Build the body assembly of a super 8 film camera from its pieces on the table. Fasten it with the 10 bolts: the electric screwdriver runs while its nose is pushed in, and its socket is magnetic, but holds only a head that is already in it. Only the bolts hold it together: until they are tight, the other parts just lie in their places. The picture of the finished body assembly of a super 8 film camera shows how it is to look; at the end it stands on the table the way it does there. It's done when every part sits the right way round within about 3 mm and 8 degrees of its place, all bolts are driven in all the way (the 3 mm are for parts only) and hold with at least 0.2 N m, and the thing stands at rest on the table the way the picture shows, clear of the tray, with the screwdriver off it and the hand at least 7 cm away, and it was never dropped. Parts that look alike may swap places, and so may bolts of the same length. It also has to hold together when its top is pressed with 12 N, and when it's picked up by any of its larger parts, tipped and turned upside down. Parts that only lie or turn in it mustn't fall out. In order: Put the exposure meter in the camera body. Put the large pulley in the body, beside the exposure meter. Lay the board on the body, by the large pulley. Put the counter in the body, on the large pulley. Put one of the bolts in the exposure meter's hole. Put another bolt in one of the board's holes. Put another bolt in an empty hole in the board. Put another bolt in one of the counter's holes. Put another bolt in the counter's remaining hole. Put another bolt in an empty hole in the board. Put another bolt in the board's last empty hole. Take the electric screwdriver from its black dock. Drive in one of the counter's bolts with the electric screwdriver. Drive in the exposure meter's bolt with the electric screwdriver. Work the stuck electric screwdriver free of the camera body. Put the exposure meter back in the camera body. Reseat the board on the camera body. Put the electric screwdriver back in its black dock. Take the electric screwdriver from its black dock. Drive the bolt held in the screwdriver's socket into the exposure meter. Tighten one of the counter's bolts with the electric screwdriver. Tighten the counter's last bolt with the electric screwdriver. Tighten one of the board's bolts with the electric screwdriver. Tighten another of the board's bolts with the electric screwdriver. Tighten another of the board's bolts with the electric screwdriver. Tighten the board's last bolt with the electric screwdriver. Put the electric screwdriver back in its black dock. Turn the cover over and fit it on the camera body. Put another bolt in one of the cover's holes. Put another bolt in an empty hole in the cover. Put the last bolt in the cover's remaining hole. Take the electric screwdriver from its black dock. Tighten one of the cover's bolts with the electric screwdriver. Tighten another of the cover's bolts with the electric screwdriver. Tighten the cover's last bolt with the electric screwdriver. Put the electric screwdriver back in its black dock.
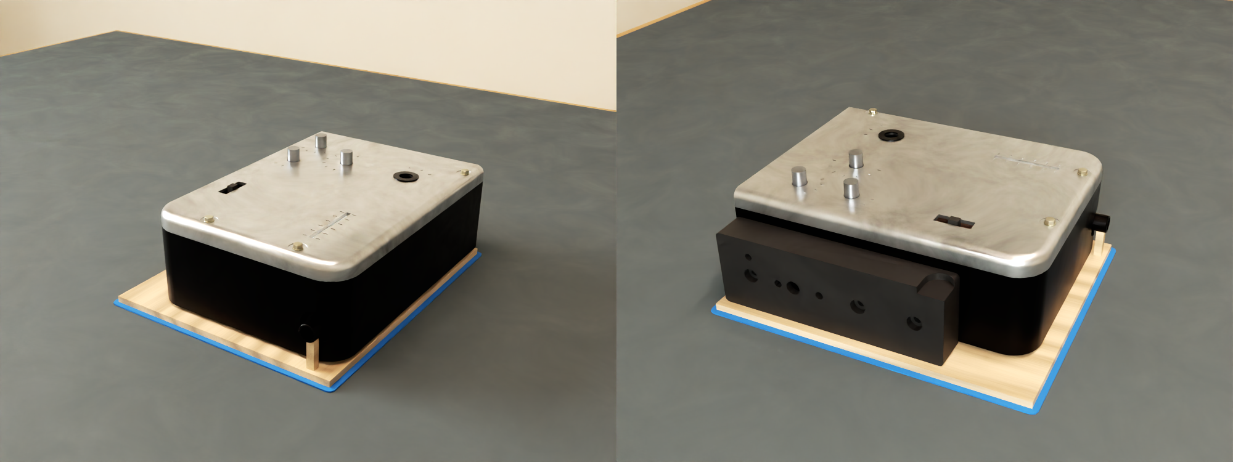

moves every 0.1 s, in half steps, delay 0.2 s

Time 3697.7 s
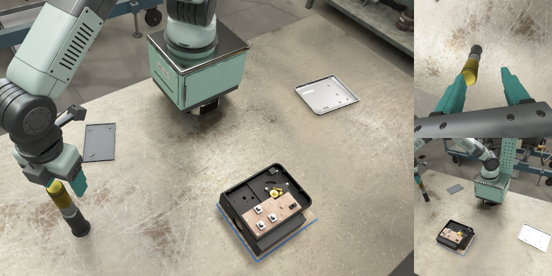C553 R441646323499600500597501474053e477551385

R606512496500494500500
R608512499500492500500
R606514500500492500500
R603514502500492500500
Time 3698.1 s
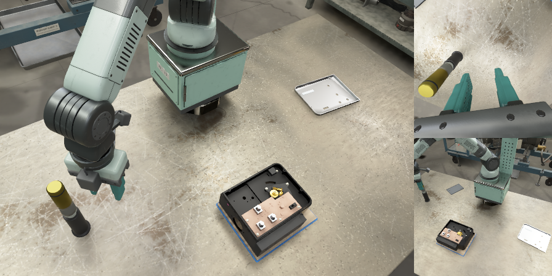C553 R465648322499600500598501480041e490546387

R605516503500492500500
R603516507500494500500
R603518511500494500500
R603518511499492498500
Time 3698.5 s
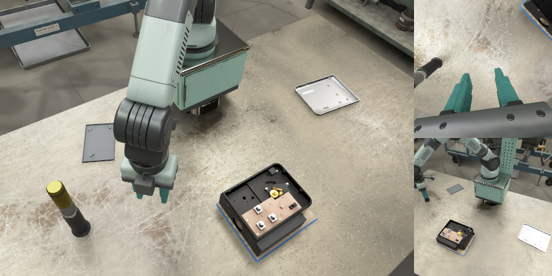C553 R485651322499600499599501485041e498545387

R602520512501492497500
R603522514502494499500
R603524518500494500500
R603524521500492500500
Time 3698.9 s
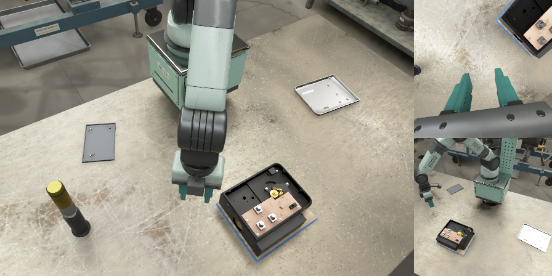C553 R507655325500600499600500490041e508545388

R599524523500492500500
R597526524500492500500
R594526526500492500500
R597528527500494500500
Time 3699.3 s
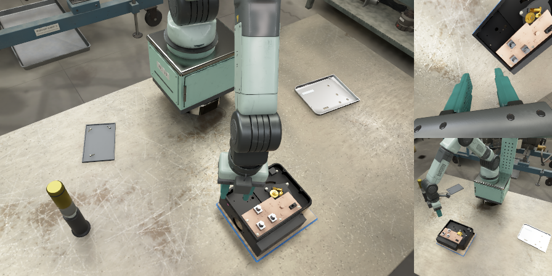C553 R532662330499600499600501497041e522547390

R598528529499494498500
R596532533499492498500
R584530530500492500500
R576528528500494500500
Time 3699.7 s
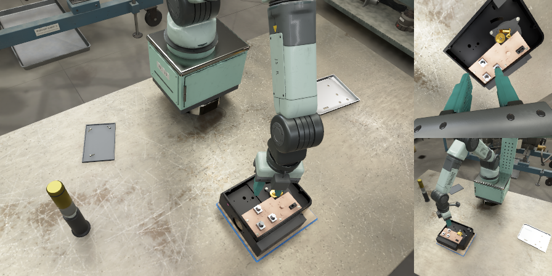C553 R553668337500600499600500502041e533551391

R552520519500496500500
R529514513
R513512506
R504512502
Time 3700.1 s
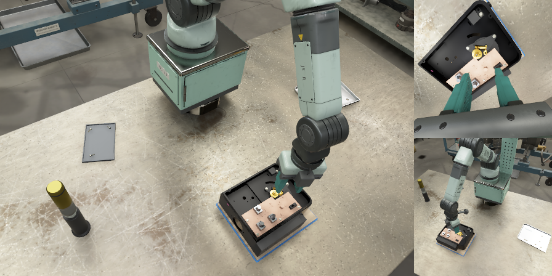C553 R564672341499600499600501505041e540554392

R500512500
hold
hold
R500500500
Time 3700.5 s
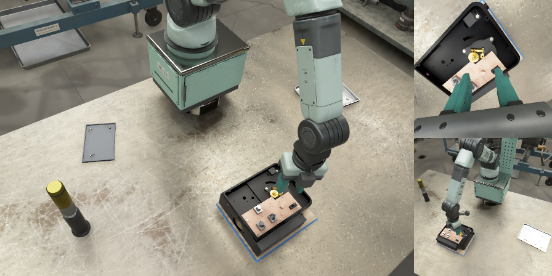C553 R565675342500600499600500505041e541556391

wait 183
R500498500
R500494500
R500486500
R501478502
R508480509499498498489
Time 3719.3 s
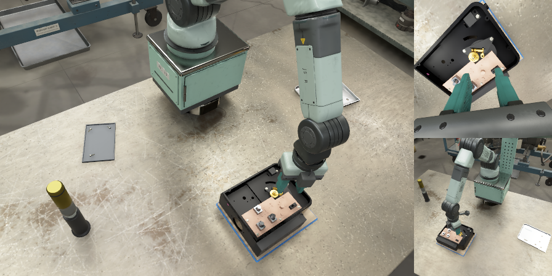C553 R565673342500600499600500505041e541555392

R518492524500496500500
R530506545500494500478
R545516564500494500500
R552522581500492500500
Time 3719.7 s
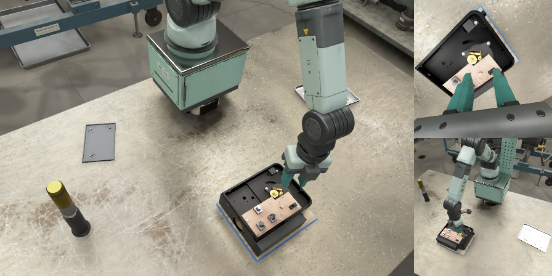C553 R569671347500600499600500508021e542553396

R555524588500490500500
R557522592500490500500
R554520591500490500500
R548520593500490500500
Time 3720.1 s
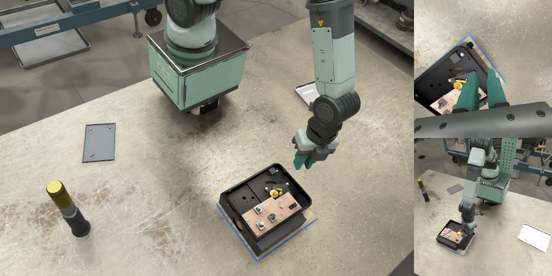C553 R579676363500600499599500514019e548552402

R546520596502490499500
R545520599502490499500
R542518599500490500500
R539516601500490500500
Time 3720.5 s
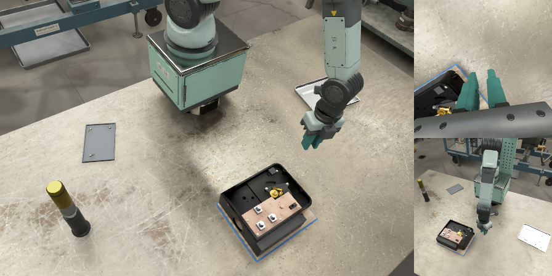C553 R591681386500600499598500522019e558552414

R536512600500490500500
R532512598500490500500
R532514600500488500500
R528514598500490500500
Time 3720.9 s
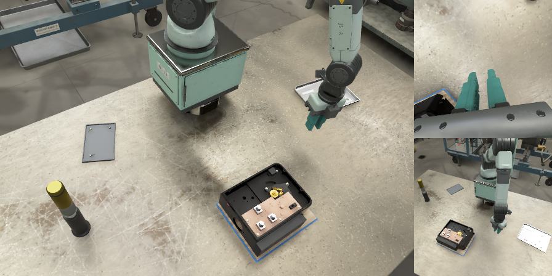C553 R599684407500600499596500529019e565553427

R526514599500490500500
R524512600502490499500
R522510599502490499500
R517510595500490500500
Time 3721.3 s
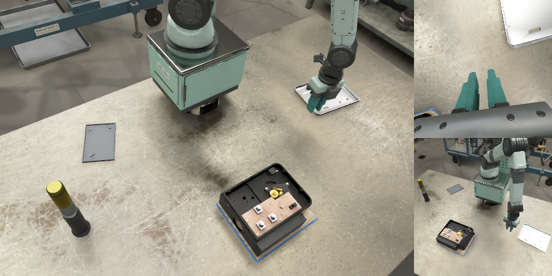C553 R605687429501600499593500537019e570555441

R514510590500490500500
R510508569500492500500
R507506550
R504506526
